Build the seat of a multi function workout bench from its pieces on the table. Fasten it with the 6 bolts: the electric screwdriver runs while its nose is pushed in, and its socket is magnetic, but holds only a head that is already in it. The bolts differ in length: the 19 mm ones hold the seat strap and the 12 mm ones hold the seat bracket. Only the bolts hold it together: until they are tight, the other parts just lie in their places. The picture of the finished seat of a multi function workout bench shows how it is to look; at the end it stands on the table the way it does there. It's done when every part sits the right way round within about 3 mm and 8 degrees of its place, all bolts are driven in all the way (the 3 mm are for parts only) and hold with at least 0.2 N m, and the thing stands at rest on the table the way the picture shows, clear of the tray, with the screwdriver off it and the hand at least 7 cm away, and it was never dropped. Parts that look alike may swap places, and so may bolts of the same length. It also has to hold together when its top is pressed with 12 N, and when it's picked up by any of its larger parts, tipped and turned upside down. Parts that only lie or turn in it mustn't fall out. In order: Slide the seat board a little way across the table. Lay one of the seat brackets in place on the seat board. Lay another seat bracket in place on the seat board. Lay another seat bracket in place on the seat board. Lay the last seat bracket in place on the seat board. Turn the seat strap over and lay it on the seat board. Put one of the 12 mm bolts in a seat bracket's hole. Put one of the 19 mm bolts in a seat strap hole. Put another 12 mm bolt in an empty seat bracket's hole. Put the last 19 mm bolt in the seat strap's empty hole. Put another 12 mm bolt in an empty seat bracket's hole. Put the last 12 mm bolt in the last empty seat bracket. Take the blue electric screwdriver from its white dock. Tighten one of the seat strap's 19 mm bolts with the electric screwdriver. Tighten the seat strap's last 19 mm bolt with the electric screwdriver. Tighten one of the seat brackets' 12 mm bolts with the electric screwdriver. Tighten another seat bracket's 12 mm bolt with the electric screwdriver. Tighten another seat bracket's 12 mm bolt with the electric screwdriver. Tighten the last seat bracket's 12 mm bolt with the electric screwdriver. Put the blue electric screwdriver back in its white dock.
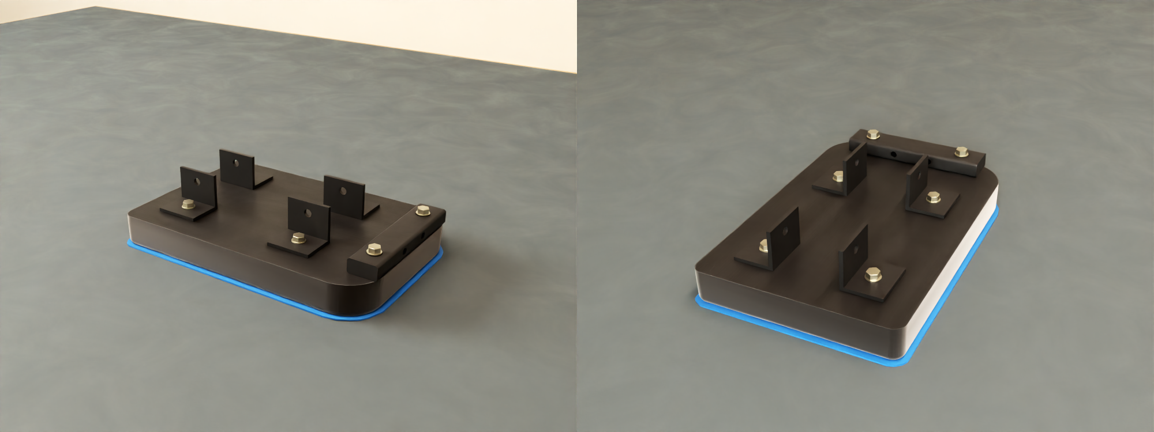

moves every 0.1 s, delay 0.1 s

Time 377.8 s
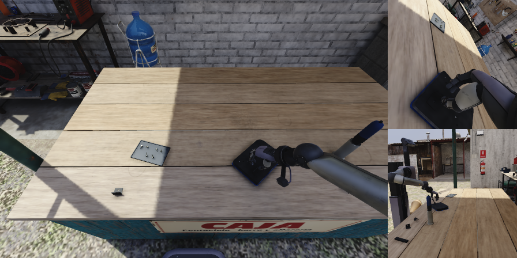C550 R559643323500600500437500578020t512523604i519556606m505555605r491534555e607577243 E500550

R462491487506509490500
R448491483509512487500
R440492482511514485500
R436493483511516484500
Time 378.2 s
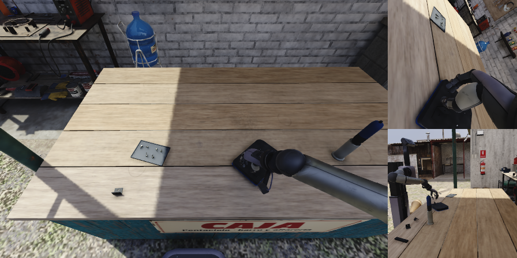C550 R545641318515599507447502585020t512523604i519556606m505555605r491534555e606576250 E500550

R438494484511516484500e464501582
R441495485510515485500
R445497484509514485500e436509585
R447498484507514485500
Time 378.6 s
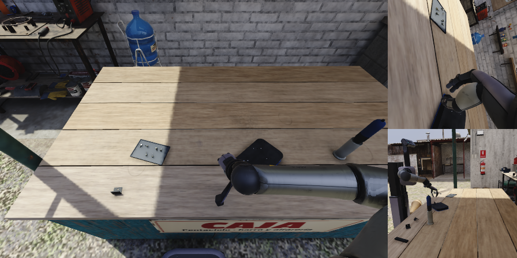C550 R526632315534593514461501592020t512523604i519556606m505555605r491534555e593569279 E500550

R445502482506514484500e403503575
R441503482506515482500e385496565
R440504482506514482500e379492548
R442506481505513482500e385494528
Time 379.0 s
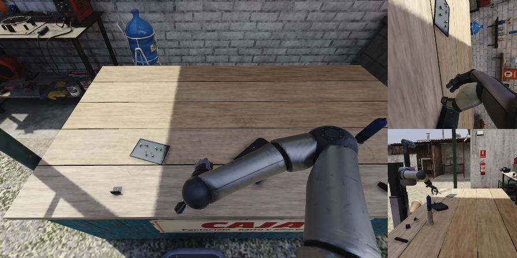C550 R506637311553584512478500598020t512523604i519556606m505555605r491534555e557573303 E500550

R451505483503511485500e405495511
R461505486502509489500e426495502
R472505490501506492500e447496497
R480505494501505494500
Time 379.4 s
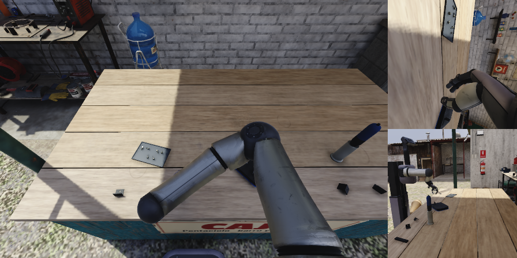C550 R496642306565576509487500599020t512523604i519556606m505555605r491534555e536576306 E500550

R487502496e474496496
R491502497500502497500
R493501498500502498500e484492497
R495501498
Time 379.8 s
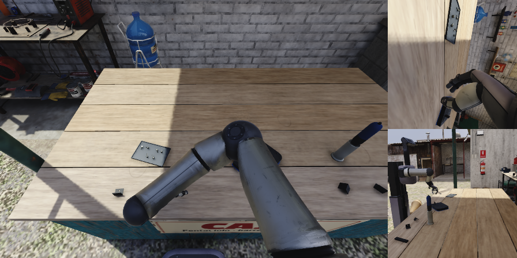C551 R493645302569572506492500600020t512523604i519556606m505555605r491534555e526577302 E500550

R496501499500501499500e490493498
hold
hold
R500499499
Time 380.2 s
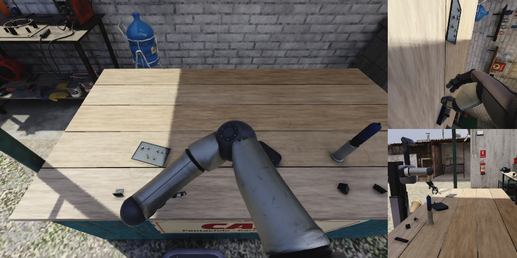C550 R490643304570571506492500600020t512523604i519556606m505555605r491534555e521573304 E500550

hold
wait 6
B500503500
B500512500
B500525500
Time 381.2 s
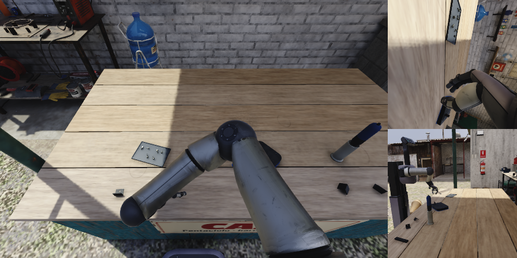C550 R490643304569572506492500600020t512523604i519556606m505555605r491534555e520573304 E500550

B500539500
B500550500
B500559500
R499500500 B500564501
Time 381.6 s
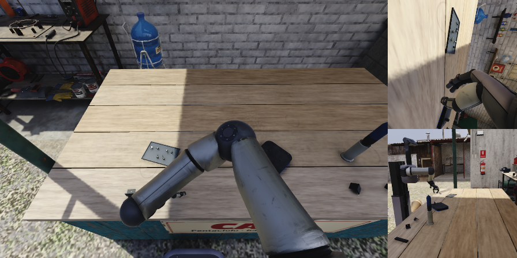C550 R486642304570572506492500600020t512523604i519556606m505555605r491534555e513572304 E500550

B500566501
B500565500
B500562500
B500556500
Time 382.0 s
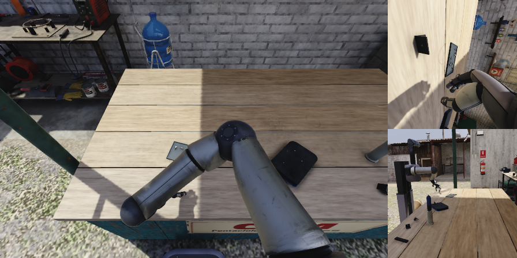C550 R483643304570571505493500600020t512523604i519556606m505555605r491534555e512572303 E500550

B500546500
B499534500
B499521500
hold
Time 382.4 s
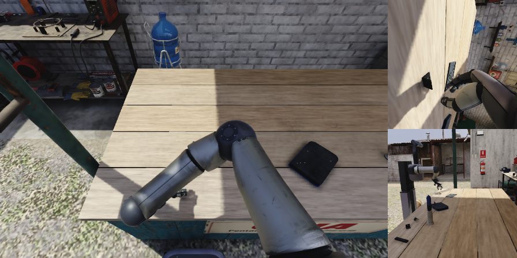C550 R490644303570571505493500600020t512523604i519556606m505555605r491534555e522574302 E500550

hold
hold
hold
hold
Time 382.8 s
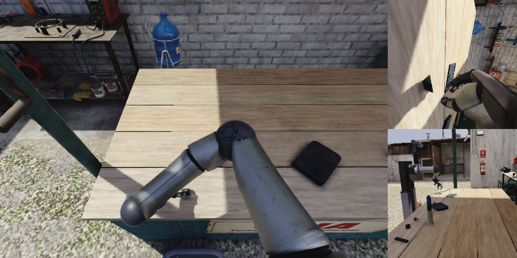C550 R492644304570572505494500600020t512523604i519556606m505555605r491534555e523574303 E500550

hold
hold
hold
hold
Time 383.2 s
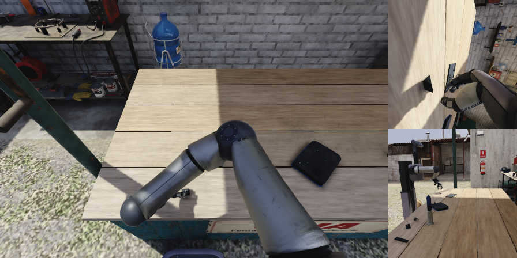C550 R492644304570572505494500600020t512523604i519556606m505555605r491534555e523574303 E500550

hold
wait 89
R500504499
R500513499e492499498
R500521499
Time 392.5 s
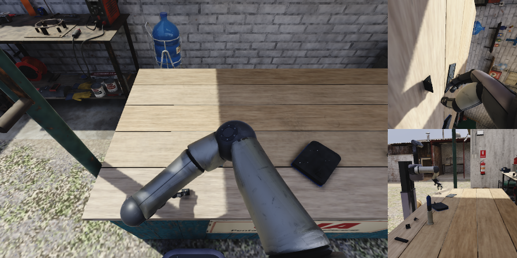C550 R492646304570571505494500600020t512523604i519556606m505555605r491534555e523574303 E500550

R500524499
R500524499
R501522500
R501517500
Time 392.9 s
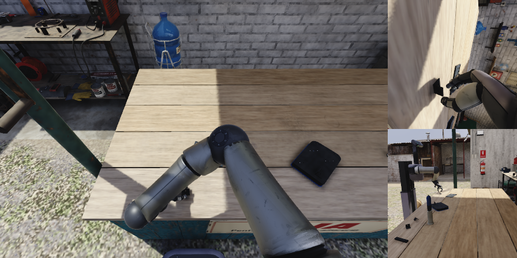C550 R492654304570571505494500600020t512523604i519556606m505555605r491534555e520578302 E500550

R500510500
hold
hold
hold
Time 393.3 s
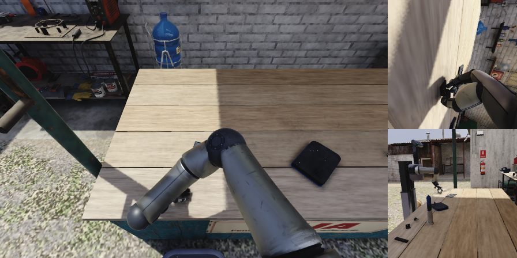C550 R492657304570572505494500600020t512523604i519556606m505555605r491534555e519579302 E500550

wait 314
Rt500504500i500493499m500495500
hold
Rt500504500m500495500
Rt500504500i500496500m500495500
Ri500496500m500495500
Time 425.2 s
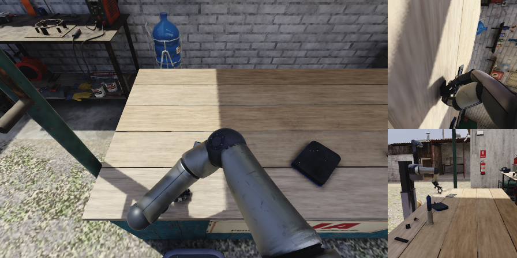C550 R492657304570572505494500600009t513528604i520548605m505549605r491534555e519579302 E500550

Rt500504500i500496500m500495500
Rt500504500i500496500m500495500
Rt500504500i500496500m500496500
R500499500500500502500t500504500
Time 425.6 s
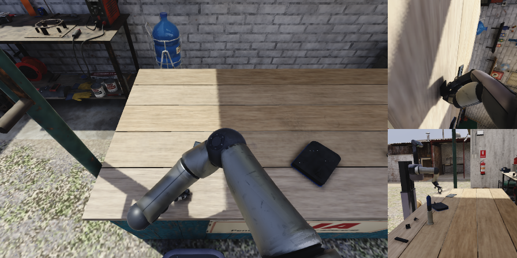C550 R492657304570572505494500600001t513531604i520545605m505544606r491534555e519579302 E500550

R501495500499498508500t500504499i500499499m500498499
R503491500499497514500t501509496i499497498m500496497r500500498
R504490500498496519500t502514494i498494497m499494496
R504491500498496521500r500500497
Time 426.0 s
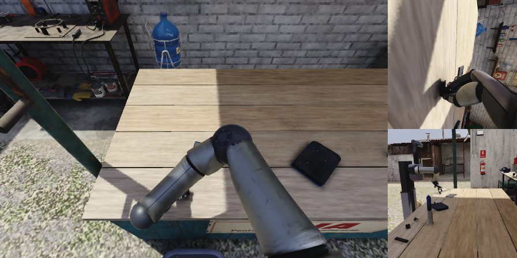C550 R493655304563578506491500600000t513533604i520544605m505543605r491534554e522577303 E500550

R504495499497496522500m499493497
R504497499497496523500r500500498
R504498500497496523500t501511496r500500498e544494503
R504499500496495523500i499493498r500500498
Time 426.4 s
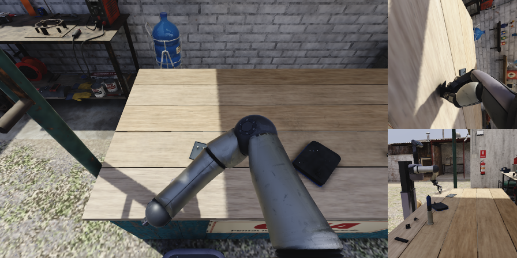C550 R493654304538592506486500599000t513534604i519544605m504543605r491534551e537571305 E500550

R504499501496495522500i499493497r500500498
R504500500496495522500r500501498
R503500500496496522500r500501498
R503500500495496523500r500501498
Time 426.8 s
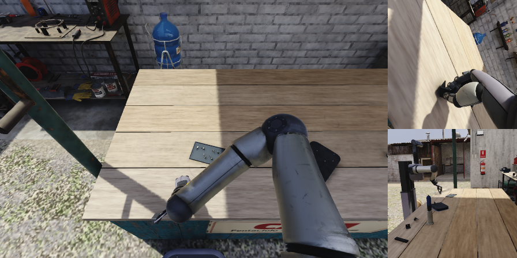C550 R494655304513599503481500598000t513533604i520543605m504542605r491535549e552571304 E500550

R504500500495495523500i498494498
R504500500494495523500r500501499
R505500501494495522500
R502500499493495522500t500512495e553519475
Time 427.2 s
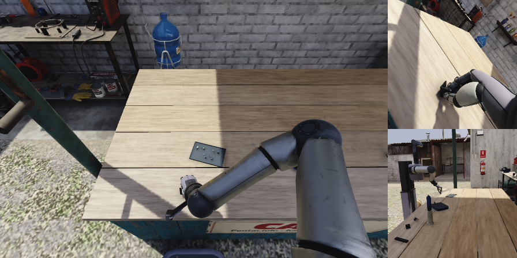C550 R494655304487599497475500597000t513533604i519544605m504542605r491536547e568572299 E500550

R501500499494496521500m500495497e563548460
R503500500494496519500e562560451
R506500503495497518500e553551449
R507502503495497518500e539533456
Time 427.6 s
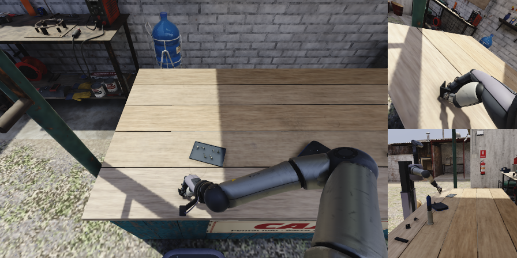C550 R494655304466593488471501596000t512533604i519543605m505543605r491536547e587586286 E500550

R505503503494496520500
R503504501493496521500e522514470
R503507501493496521500
R503509500493496520500e512516477
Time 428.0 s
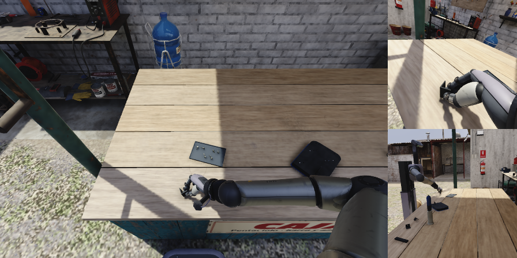C550 R495655305449584481467501594000t512533604i519543605m505543605r491536547e593591278 E500550

R503509500494497516500
R501506500496498510500
Rt501512496
hold
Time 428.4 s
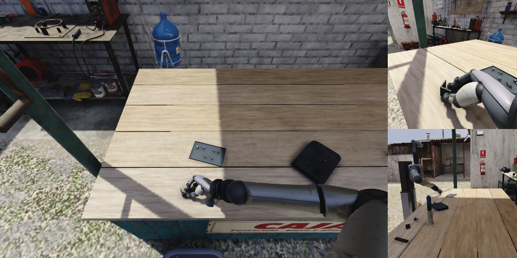C550 R495657304436572474463500593000t512533604i519543605m505543605r491536547e596595272 E500550

hold
hold
R499501500
hold
hold
hold
hold
hold
hold
hold
hold
hold
hold
hold
hold
Rt500512496
hold
Rt500512495
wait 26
Rt499512496
hold
hold
hold
Rt500512495
hold
hold
hold
hold
hold
hold
Rt500510497i499495498m500495498
Rt500504499i500498499m500498499
Rt500499500i500501500m500501500
Rt500498500i500502500m500502500
Rt500497500i500503500m500503500
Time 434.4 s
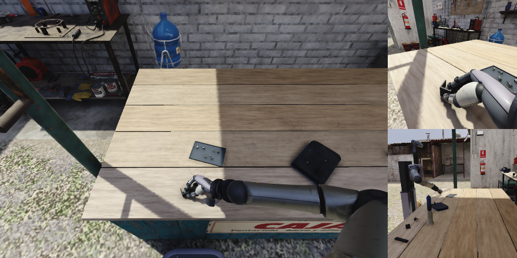C550 R495657305435572474463500593000t512531604i519544605m505544605r491536547e596595272 E500550

Rt500497500i500504500m500504500
Rt500492500i500510500m500510500r500499503
Rt500494500m500509500r500499504
Ri500507500m500507500r500499505
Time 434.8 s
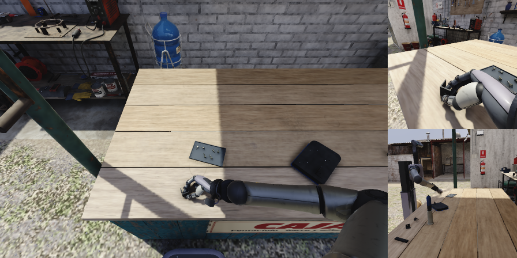C550 R495658304436572474463501593013t512526604i519551605m505551605r491535549e596595272 E500550

Ri501503500r500499505
Rt501499500r500499504
R500491500
R500481501500499500500e504491498
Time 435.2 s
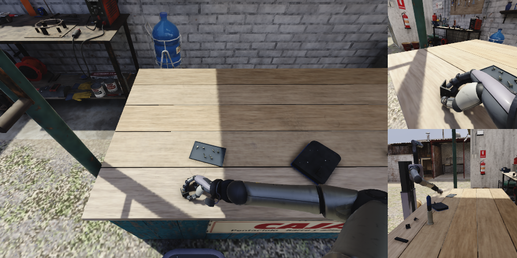C550 R495657304436572474463501593020t513523604i520555605m505556605r491534555e596595272 E500550

R498475501500494500500
R496476501500487500500
R492481501500480501500
R492488503500476501500
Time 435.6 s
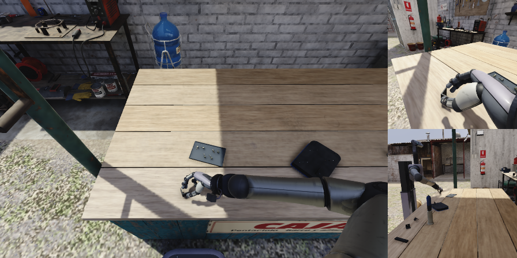C550 R494650304438572469455500590020t513523604i520555605m505556605r491534555e596589274 E500550

R494494505500474500500
R495496507501469499500
R494496507501464498500
R492496505501458498500
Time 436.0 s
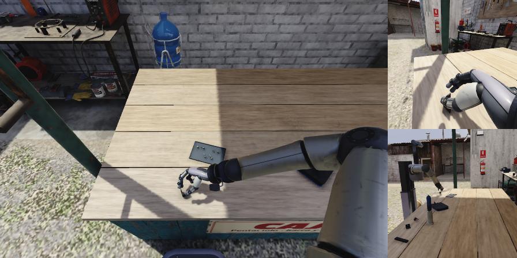C550 R492648305452572449426499568020t513523604i520555605m505556605r491534555e574561295 E500550

R489496502500456499500
R488496501500455499500e413489517
R487495500499455499500e413498510
R487495500500457499500e418505504
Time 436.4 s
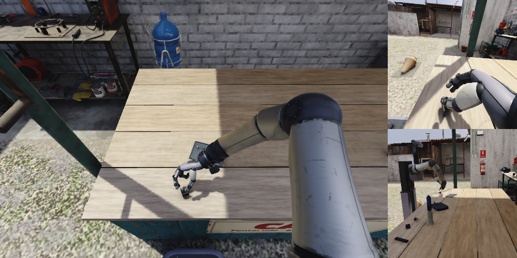C550 R490647306483572433403500524020t513523604i520555605m505556605r491534555e545554302 E500550

R486495499500459500500
R489496498499465500500
R492496497499472500500
R495497497500479500500
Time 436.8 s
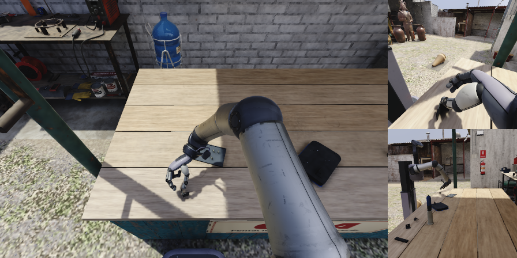C550 R488646306510572431401500486020t513523604i520555605m505556605r491534555e529557302 E500550

R496498498500484500500
R496499499500489500500
R497500499500492500500
R498500499500494500500
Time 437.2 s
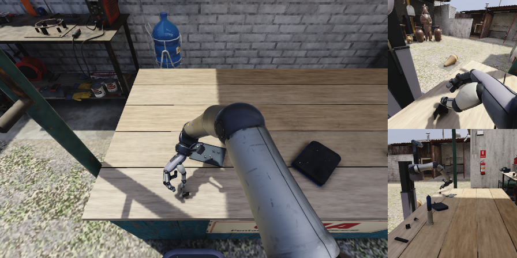C550 R487645306523572434406500467020t513523604i520555605m505556605r491534555e522561301 E500550

R499500499500496500500
R499499499500497500500
hold
hold
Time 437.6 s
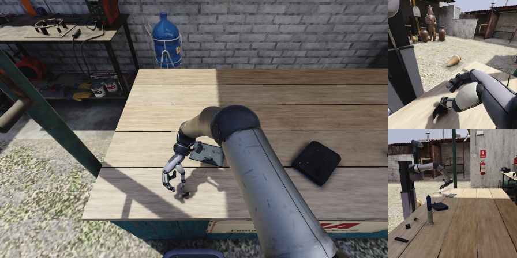C550 R486645306526572435407500463020t513523604i520555605m505556605r491534555e521561301 E500550

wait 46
R500502499
R503510499500501500500
R507518500500502500500
R508524500
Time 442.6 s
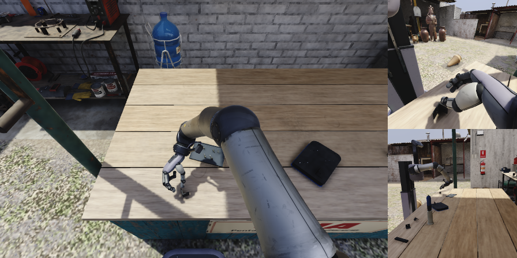C550 R487646306526572435407500463020t513523604i520555605m505556605r491534555e521562301 E500550

R507526500500502500500e506521504
R504525499
R501521500
R500513500
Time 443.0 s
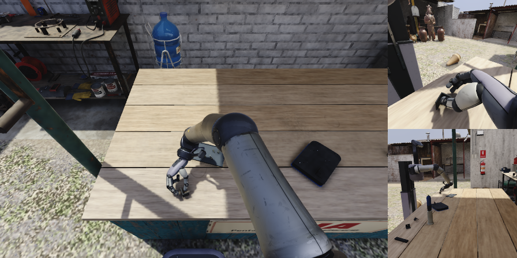C550 R489654306524572435406500465020t513523604i520555605m505556605r491534555e522569302 E500550

hold
R500502499501500500500
hold
hold
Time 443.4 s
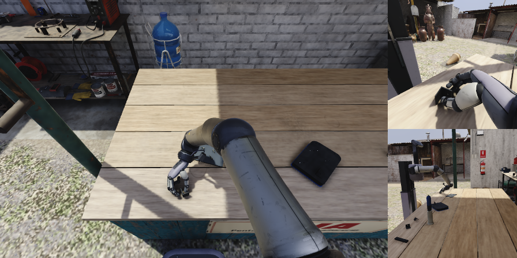C550 R489658306524572435406500465020t513523604i520555605m505556605r491534555e522572303 E500550

hold
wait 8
Rt500505500i500496500m500495500
hold
Ri500496500m500495500
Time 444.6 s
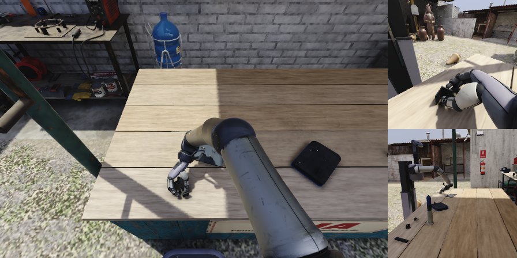C550 R489658306524572435406500465016t513525604i520553605m505553605r491534555e522572303 E500550

Rt500504500i500496500m500495500
Ri500496500m500495500
Rt500504500i500496500m500495500
Rt500504500i500496500m500495500
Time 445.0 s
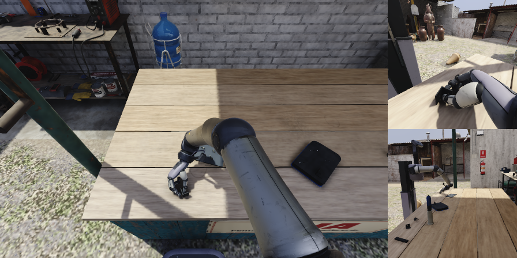C550 R489658306524572435406500465004t513530604i520548605m505546605r491534555e522572303 E500550

Rt500504500i500496500m500495500
Ri500495500
Rt500502499i499500500m500499499
Rt500508497i499498499m500497498r500500499
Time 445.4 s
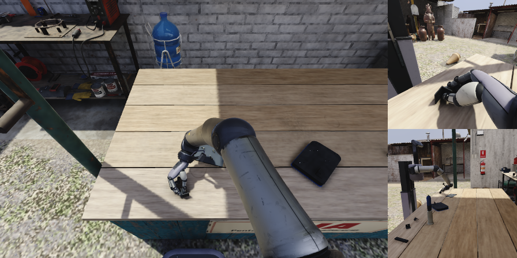C550 R489658306524572435406500465000t513531605i520545606m505543606r491534555e522572303 E500550

Rt501513495i498496498m500495497r500500497
R500497499502499501500t501514494i499494497m500494496
R500493498507496503500t501513495m499493496
R501490497513493505500r500500498
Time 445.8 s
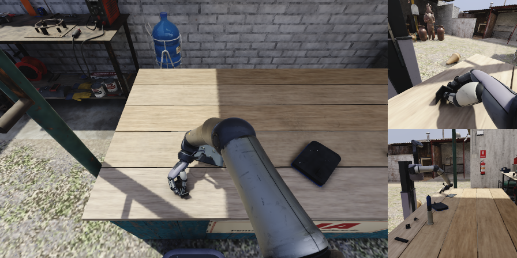C550 R489657306524574437407500464000t513534604i520545605m505543605r491534552e522570303 E500550

R501490497517492507500i498494498r500500498
R501492496519491508500r500500498e506466496
R501494496519491510500r500500498
R501496496519490510500r500501498
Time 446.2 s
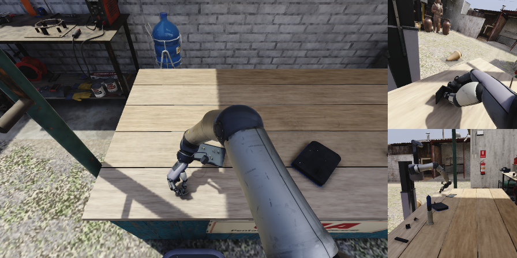C550 R490655305522587455410500455000t513534604i519545605m504543605r491534550e523559301 E500550

R501497496518490511500r500501498e504474494
R501498496518490511500
R502498496518491511500r500501499e505477494
R503498495517491511500r500501499e508479494
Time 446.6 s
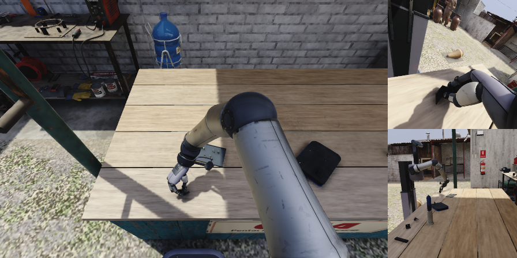C550 R490655305516595474415500447000t513534604i519545605m504543605r491535548e525553300 E500550

R503497495517490512500r500501499e509481494
R503498495517490513500e511484495
R503498495516490513500
R503499496516491513500t500512496e517490498
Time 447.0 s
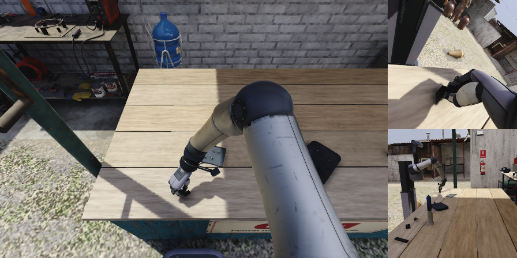C550 R490655304502600497423500437000t513534604i519545605m504543605r491536547e529545298 E500550

R503499496515491514500e521493500
R503500497515491515500e523497501
R503500497515490515500
R503501497515490515500
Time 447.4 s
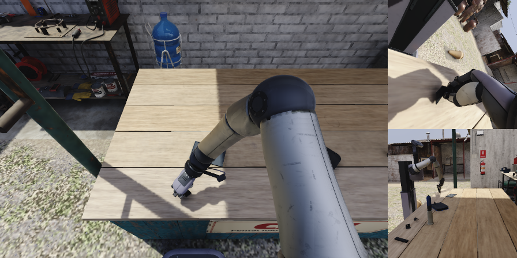C550 R491654304488599512429499430000t513534604i519545605m504543605r491536547e534544298 E500550

R503501496514490515500
R503501496514491516500e542514504
R503500496513491517500
R503501497513491517500
